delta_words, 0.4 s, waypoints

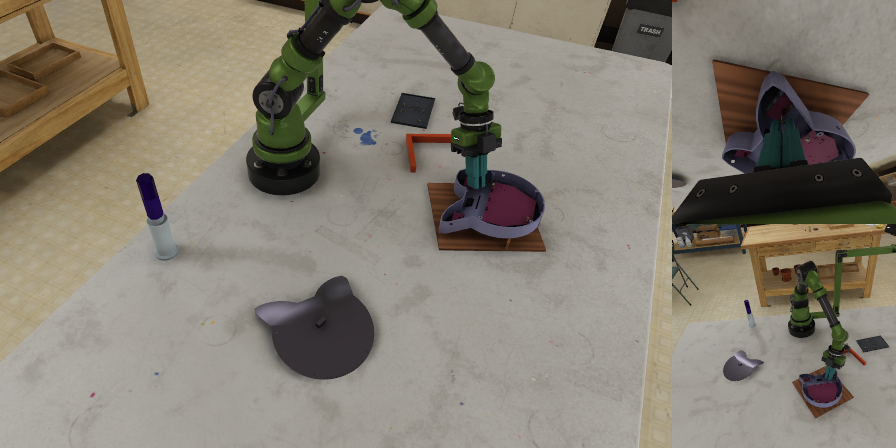R 317 755 901, 13 94 -32, 92 1 40, 6. Camera 811, 1 70 71, 100 -1 0

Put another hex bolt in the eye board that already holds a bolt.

R left 1 down 3 close 3
